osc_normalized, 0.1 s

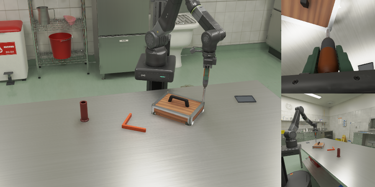R 452 318 221, 0 1 -100, -100 2 0, 30. Base. Camera 2184 189 1005, -88 -12 -47, -14 99 1

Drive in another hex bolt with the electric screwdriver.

[0.000, -0.003, 0.008, 0.000, 0.000, 0.000, 1.00, 0.000, 0.000, 0.000]
